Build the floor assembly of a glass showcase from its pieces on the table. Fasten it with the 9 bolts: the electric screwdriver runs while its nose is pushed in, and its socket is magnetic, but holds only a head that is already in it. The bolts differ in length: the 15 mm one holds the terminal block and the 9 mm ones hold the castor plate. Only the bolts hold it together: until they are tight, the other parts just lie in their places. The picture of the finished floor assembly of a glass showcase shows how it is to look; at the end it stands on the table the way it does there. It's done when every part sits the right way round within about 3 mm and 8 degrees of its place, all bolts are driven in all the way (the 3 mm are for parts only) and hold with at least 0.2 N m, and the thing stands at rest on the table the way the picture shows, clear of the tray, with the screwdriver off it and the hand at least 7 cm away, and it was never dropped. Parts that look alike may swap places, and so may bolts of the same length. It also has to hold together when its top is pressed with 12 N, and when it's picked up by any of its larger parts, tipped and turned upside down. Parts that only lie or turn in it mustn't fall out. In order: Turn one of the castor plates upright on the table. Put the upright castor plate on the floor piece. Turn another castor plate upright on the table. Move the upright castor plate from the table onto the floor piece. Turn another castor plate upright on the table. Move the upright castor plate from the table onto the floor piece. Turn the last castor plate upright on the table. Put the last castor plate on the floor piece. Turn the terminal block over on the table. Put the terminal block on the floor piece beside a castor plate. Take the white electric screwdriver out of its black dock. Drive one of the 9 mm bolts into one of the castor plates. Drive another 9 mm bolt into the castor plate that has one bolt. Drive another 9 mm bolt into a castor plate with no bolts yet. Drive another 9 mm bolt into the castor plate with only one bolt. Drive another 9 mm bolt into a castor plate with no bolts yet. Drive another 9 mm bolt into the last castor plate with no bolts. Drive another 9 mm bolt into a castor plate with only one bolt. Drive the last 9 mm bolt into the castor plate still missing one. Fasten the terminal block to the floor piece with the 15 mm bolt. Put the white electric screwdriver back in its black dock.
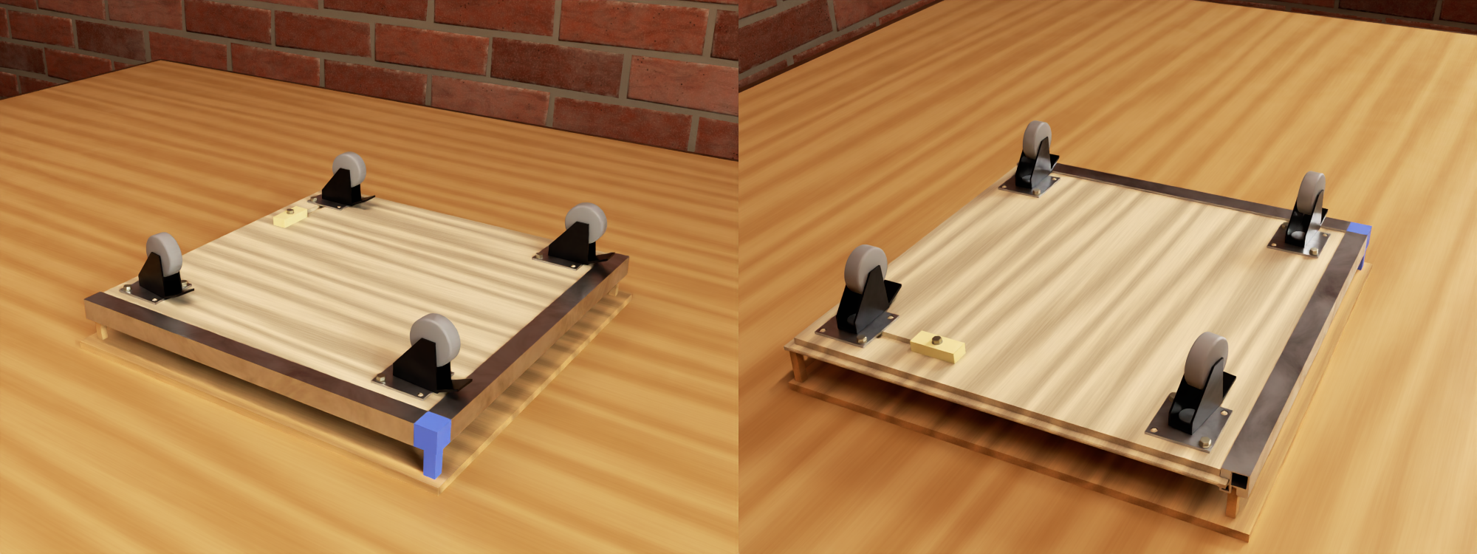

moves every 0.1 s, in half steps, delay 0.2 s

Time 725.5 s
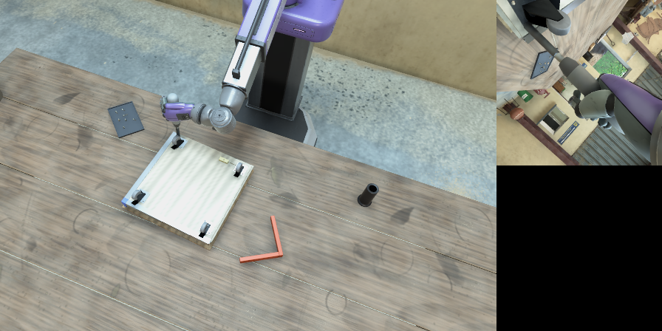C558 R447730457453504588414518453000t535565602i519532574m506529574r492526569l480527570e502711449

R498484506
R497482508
R498488506r499502482
Rl503499479
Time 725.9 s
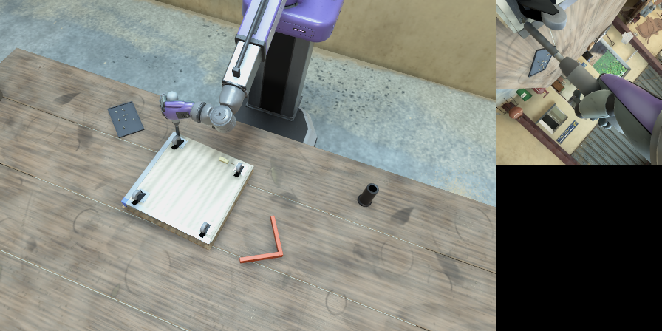C558 R447727458453503588414518453000t535565602i519532574m506529574r492526569l481527570e502709449

Rt499502499
R500498502
hold
hold
Rl502499479
hold
hold
hold
hold
hold
hold
Rl503499479
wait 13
Rr500502482
hold
Rt498502499
hold
hold
hold
hold
hold
Rl503500479
hold
R500492502
R500484504
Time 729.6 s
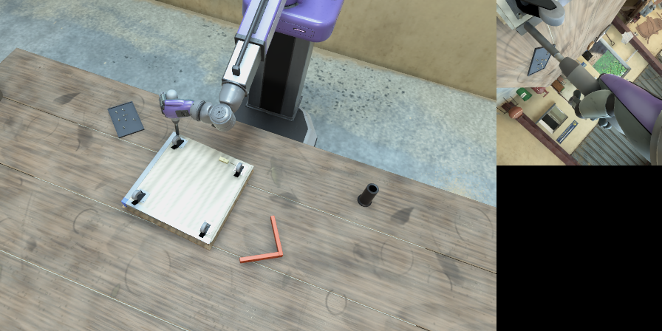C558 R447727458453503588414518453000t535565602i519532574m506529574r492526569l480527570e502708449

R498470506
R495452508t499501499l503499479
R485452515
R468476525498504500500
